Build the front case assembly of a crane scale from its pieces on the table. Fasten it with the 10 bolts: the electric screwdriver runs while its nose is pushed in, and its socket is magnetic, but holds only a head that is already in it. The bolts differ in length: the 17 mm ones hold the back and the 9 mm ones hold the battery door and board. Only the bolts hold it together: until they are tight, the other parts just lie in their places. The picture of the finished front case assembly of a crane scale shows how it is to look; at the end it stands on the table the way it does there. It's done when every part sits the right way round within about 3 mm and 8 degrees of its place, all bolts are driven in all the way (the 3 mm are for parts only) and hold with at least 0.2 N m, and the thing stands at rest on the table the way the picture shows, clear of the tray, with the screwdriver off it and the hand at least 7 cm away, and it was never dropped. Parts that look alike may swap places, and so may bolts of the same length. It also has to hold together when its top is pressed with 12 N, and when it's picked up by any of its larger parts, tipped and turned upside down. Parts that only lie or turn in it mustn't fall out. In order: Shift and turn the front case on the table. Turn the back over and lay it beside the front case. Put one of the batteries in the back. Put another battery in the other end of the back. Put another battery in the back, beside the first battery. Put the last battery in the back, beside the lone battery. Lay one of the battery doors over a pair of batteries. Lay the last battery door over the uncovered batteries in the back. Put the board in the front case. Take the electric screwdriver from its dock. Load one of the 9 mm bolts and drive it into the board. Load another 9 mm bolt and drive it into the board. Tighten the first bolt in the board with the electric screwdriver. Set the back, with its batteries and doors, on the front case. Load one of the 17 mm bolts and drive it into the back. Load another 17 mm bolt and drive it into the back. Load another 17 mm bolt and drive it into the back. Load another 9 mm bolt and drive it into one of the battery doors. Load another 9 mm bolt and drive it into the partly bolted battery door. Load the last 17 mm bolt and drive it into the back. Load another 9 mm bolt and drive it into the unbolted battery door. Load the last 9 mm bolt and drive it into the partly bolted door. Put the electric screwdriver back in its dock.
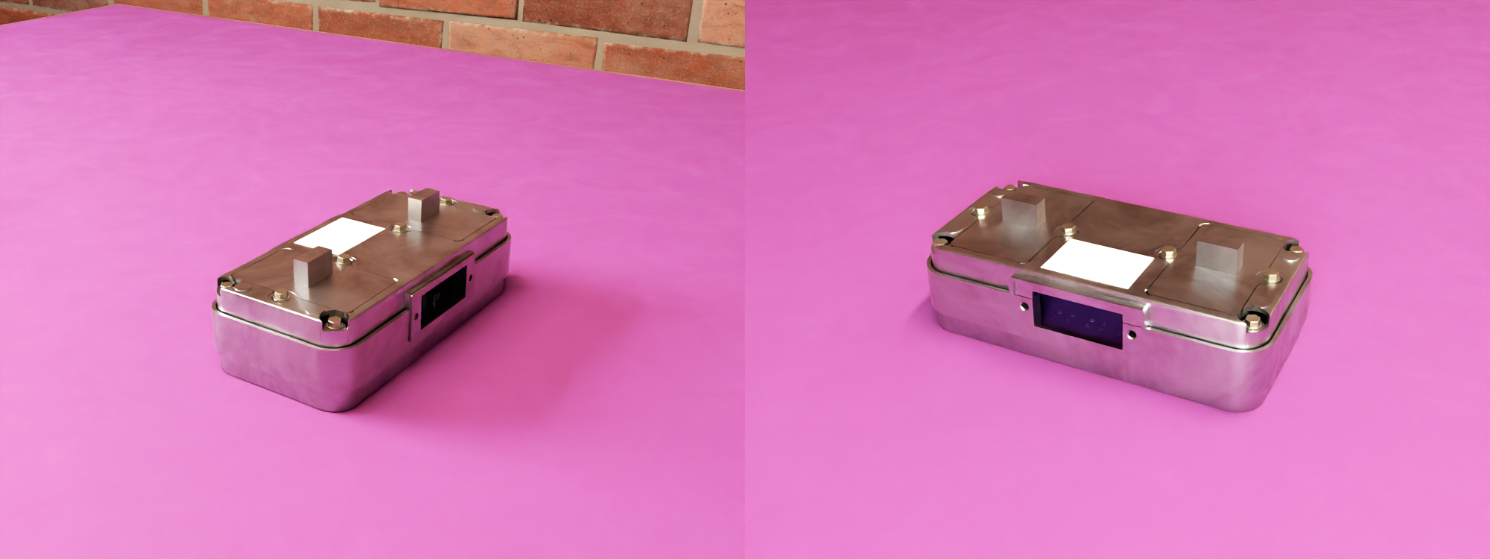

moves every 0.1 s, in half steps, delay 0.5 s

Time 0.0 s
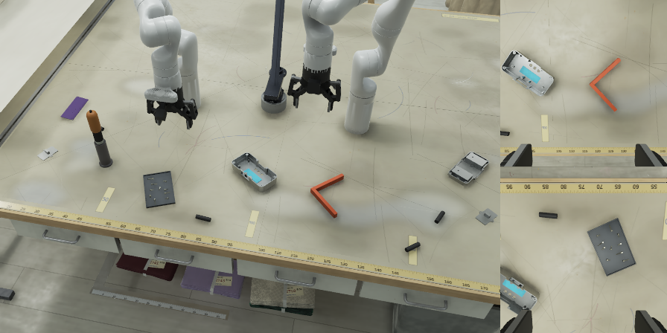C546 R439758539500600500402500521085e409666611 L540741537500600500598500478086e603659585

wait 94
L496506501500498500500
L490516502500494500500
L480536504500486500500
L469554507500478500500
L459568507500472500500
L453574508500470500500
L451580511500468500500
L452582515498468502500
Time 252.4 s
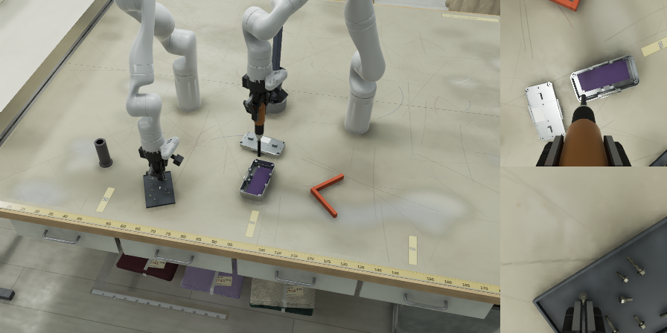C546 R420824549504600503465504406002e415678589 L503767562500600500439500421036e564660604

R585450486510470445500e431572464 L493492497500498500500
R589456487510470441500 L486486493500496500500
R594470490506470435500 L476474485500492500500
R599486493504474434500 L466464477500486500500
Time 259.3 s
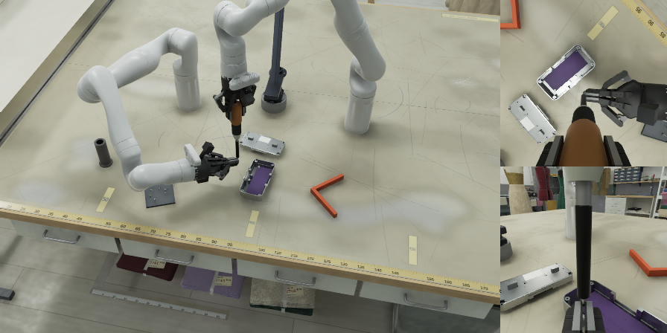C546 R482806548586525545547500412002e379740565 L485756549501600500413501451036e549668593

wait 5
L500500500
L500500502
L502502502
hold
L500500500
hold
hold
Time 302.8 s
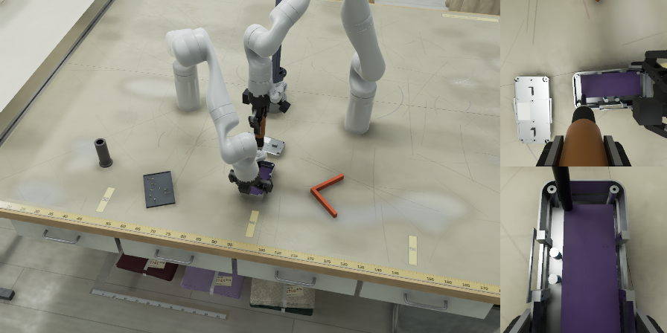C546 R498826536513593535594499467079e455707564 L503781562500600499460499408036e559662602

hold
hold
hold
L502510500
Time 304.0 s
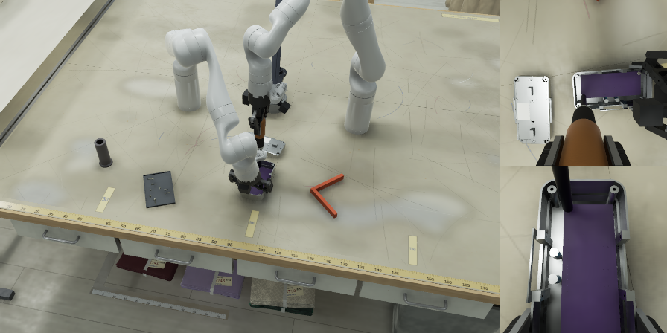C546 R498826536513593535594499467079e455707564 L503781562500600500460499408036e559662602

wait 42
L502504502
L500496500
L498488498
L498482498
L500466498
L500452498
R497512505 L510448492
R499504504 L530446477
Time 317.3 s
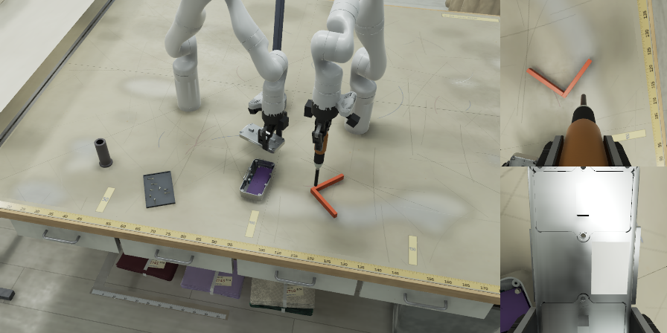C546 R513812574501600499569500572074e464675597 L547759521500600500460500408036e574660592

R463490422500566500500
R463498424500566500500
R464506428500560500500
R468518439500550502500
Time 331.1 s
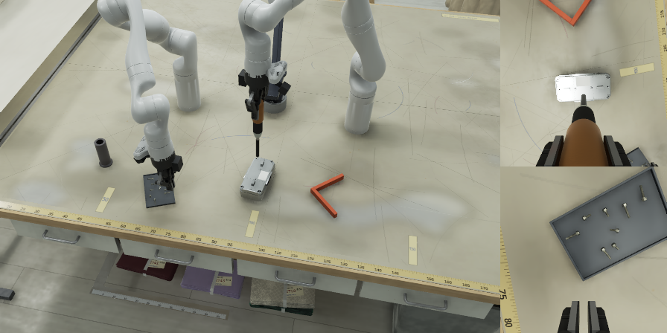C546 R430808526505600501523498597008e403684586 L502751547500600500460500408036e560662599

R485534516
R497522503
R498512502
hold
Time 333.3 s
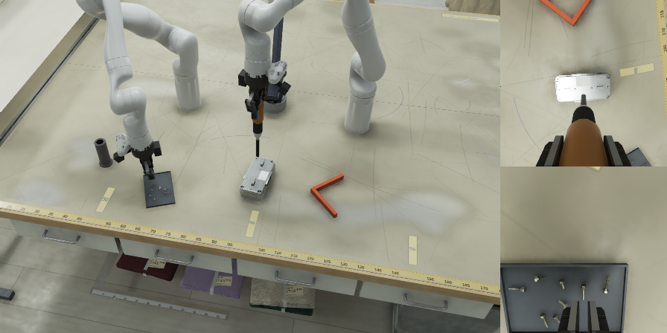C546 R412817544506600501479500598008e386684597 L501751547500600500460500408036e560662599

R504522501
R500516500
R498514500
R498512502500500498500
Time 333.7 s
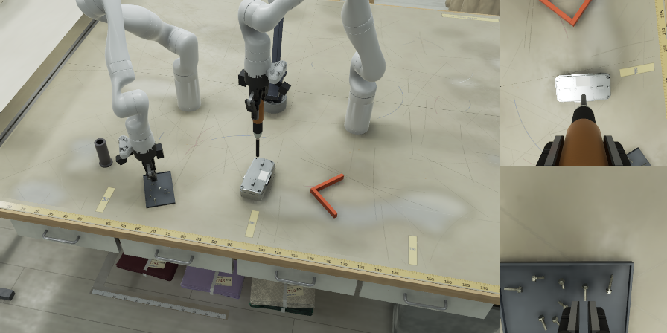C546 R414821544506600501479500598008e387685595 L501751547500600500460500408036e560662599

R498512502
hold
R498504500
R498504500500500500495
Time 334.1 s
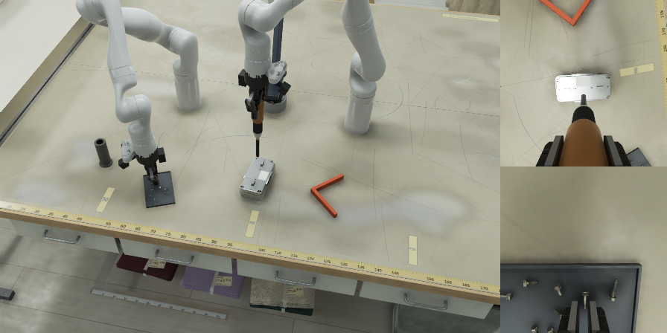C546 R415825544506600501479500598008e387688592 L502751547500600500460500408036e560662599

hold
hold
hold
hold
hold
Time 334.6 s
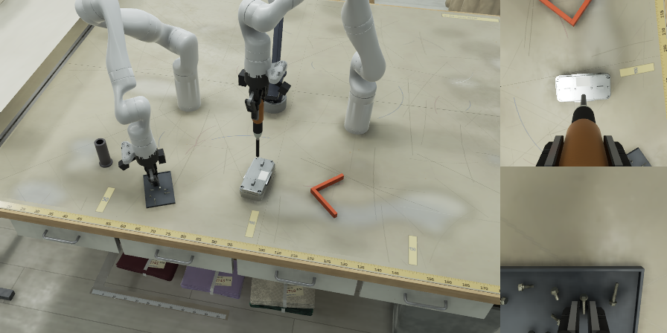C546 R415826545507600501479500598008e386689591 L502751547500600500460500408036e560662599

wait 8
R498496500503508497500
R500488502507518494500
R502470500510532488500
R505456497515544484500
R514448497522554481500
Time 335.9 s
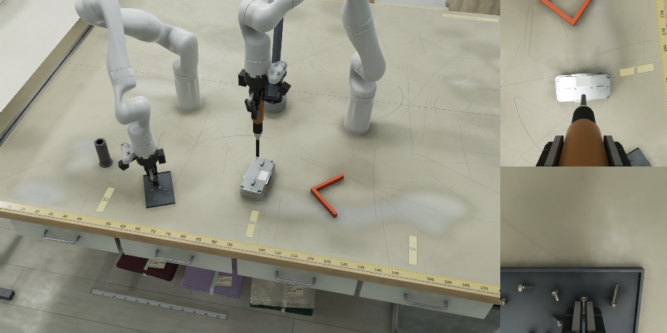C546 R415827545507600501479500598002e386688591 L502751547500600500460500408036e560662599

R526450498528560479500
R536456496531562481500
R543460493533562481500
R552464493537558482500
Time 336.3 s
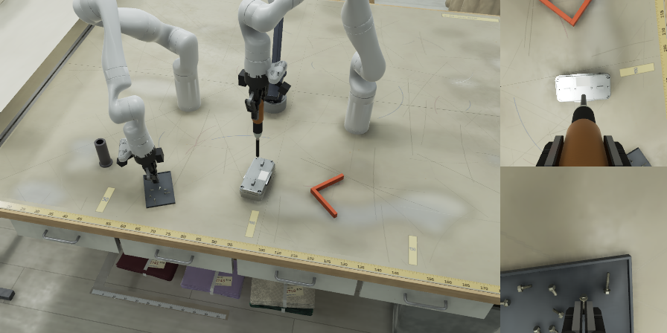C546 R415822545513599505497495600002e384689593 L501751547500600500460500408036e560662599

R554466494540556485500
R556470496542554487500
R554472492545554488500
R554476492547552490500
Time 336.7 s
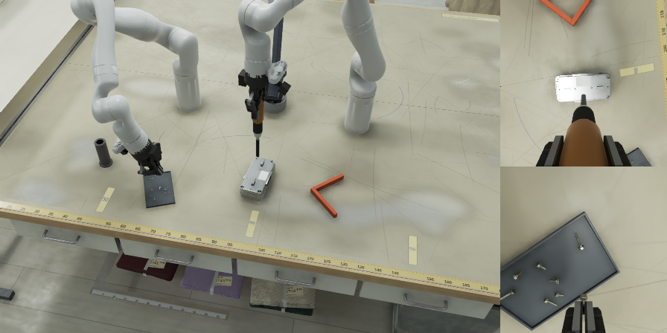C546 R422811544533593516542471586002e382690593 L501751547500600500460500408036e560662599

R554480494547548490500e503532467
R553482497547544492500
R551488499550542493500
R551492501552540495500
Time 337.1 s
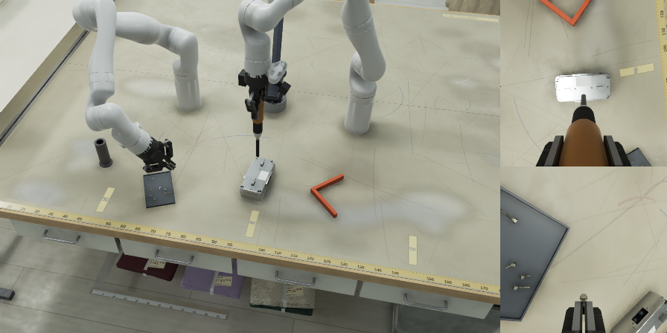C546 R432805543548584524564448556002e384692589 L501751547500600500460500408036e560662599

R552498503552538495500
R554502503554536496500
R554506503557534498500
R554512505559532499500 L493496504
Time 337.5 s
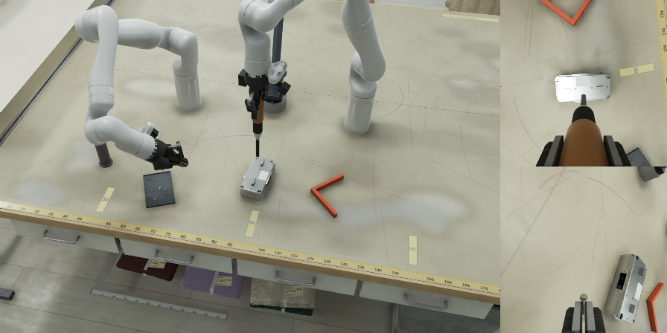C546 R443801542562571532573432509002e386698582 L502751547500600500460500408036e560662599

R555516506561530499500 L481496506
R555518508561526499500 L466492512
R557518506562522501500 L454490514
R557518508564520500500 L446486514
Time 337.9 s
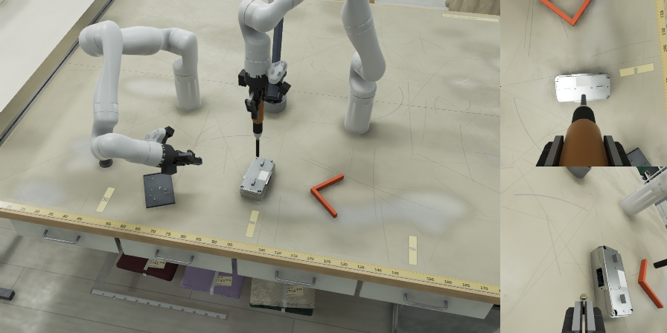C546 R454800543574556538568437462002e389706574 L502751547500600500460500408036e560662599

R557518508562518501500 L445492512
R554512513547512500500 L455500510
R552502515529506500500 L467508509
R540496516513502501500 L481514506
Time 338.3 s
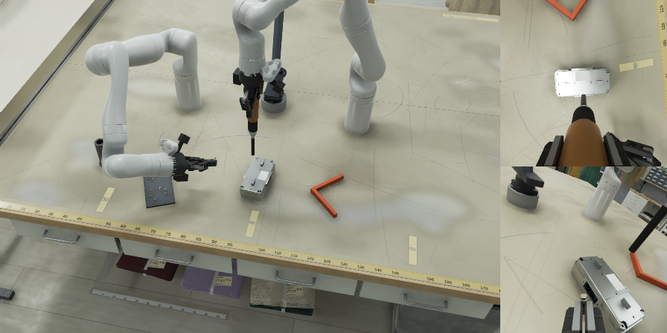C546 R466803544582537543556463426002e392717566 L496750548500600500460500408036e557663598

R525496513 L492514502
R512496508 L500508500
R503498503500500500500
hold
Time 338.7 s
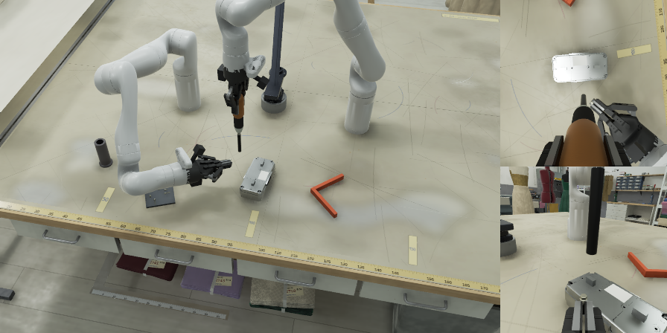C546 R479806547587520546547498412002e399729558 L485750551501600500460500408036e548668597

hold
hold
hold
hold
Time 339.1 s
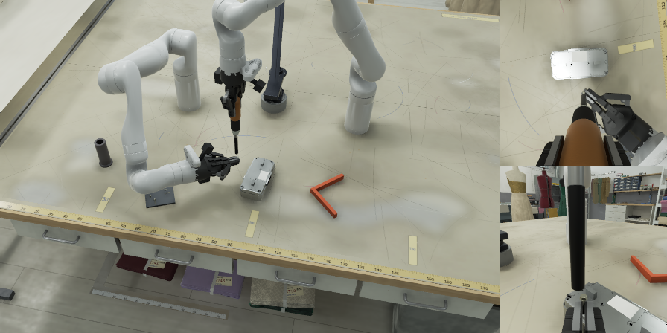C546 R483806549587519546547500412002e400728558 L484752551500600500460500408036e548668597

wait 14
L502502500
L504506499
L505508497
L505508497
L503508497
L500506500
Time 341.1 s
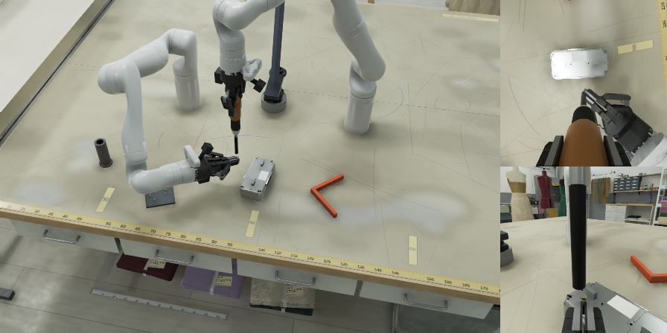C546 R483806549587519546547500412002e400728558 L484752551500600500460500408036e548668597

hold
L500500500
L500500500
hold
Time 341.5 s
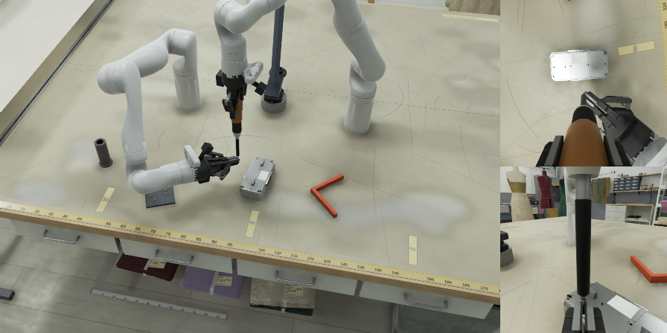C546 R483806549587519546547500412002e400728558 L485755551500600500460500408036e548668597

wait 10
L500498502
L503498503
hold
L502498502
L500500500
L498500498
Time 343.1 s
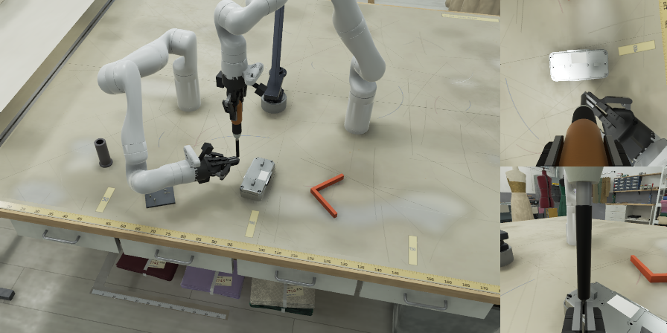C546 R483806549587520546547500412002e400728558 L485755551500600500460500408036e548668597

L497500497
hold
hold
hold
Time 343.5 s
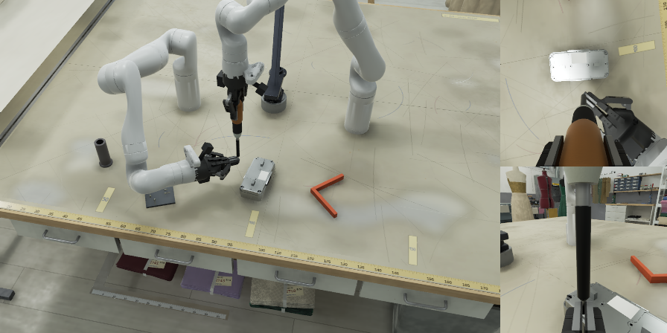C546 R483806549587519546547500412002e400728558 L486755551500600499460499408036e549667598

hold
hold
hold
hold
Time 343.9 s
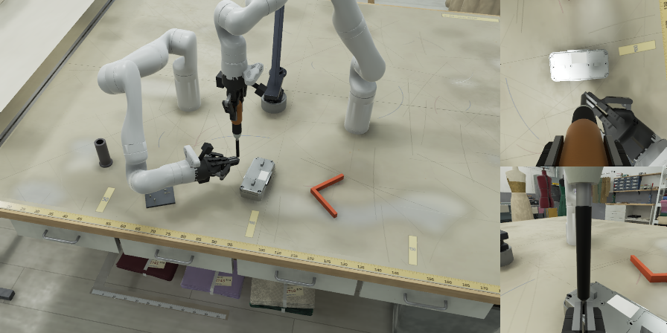C546 R482806549587520546547500412002e400728558 L485756551500600500460500408036e548668597

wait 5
L500498500500508500500
L498498500500530500500
L498498498500550500500
L498498498500558500500
L500498498500558502500
L500498500500556502500
L500498500498548502500
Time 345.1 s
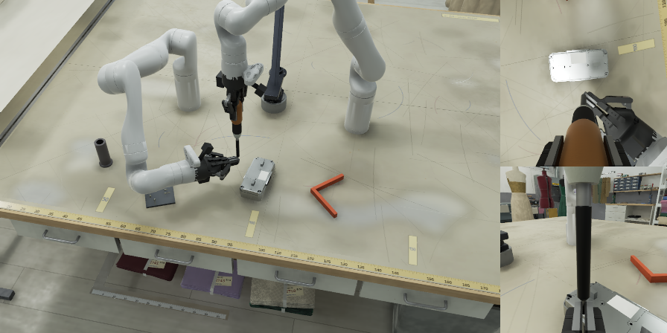C546 R483806549587519546547500412002e400728558 L485755551501600500455500410036e548668597

L500496500498526502500
hold
hold
hold
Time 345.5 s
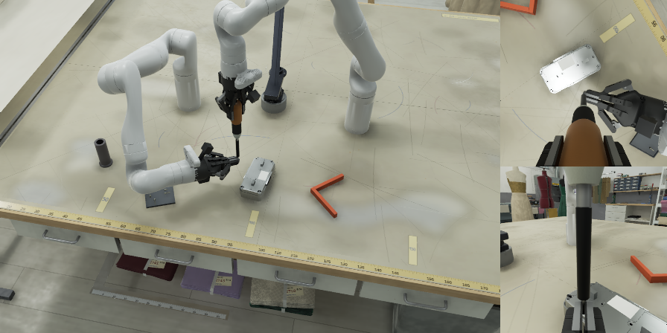C546 R482805549587519546547500412002e400728558 L485756550501600500422501437036e549668594

hold
hold
hold
hold
hold
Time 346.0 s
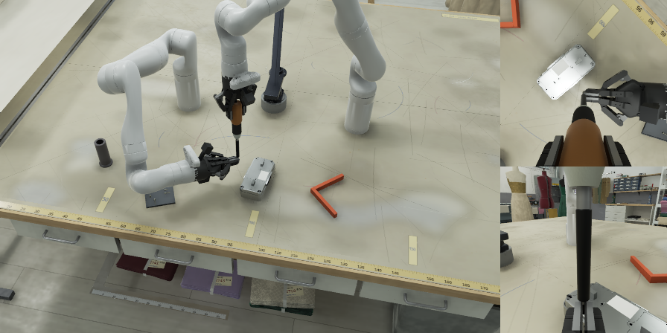C546 R482805549587519546547500412002e400728558 L485756550500600500413500451036e550667593

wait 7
R500500500500500500514
R500502500500500500506
hold
hold
hold
hold
hold
hold
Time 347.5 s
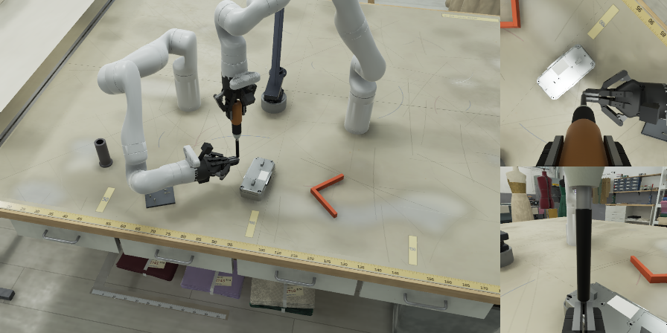C546 R482806549587519546547500412020e400728558 L485755550500600499413500450036e551667594

hold
hold
L505498503
R497500503501502504500 L507498505
